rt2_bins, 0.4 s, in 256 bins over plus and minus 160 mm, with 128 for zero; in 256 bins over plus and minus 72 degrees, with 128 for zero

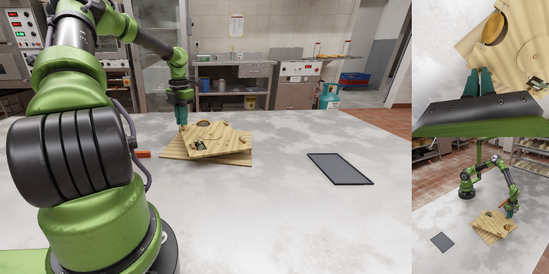R 502 -51 63, 0 0 -100, -63 -78 0, 10. Camera -174 -122 314, 90 -2 -43, -3 -100 -1

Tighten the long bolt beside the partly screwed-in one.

0 129 129 132 128 128 129 217
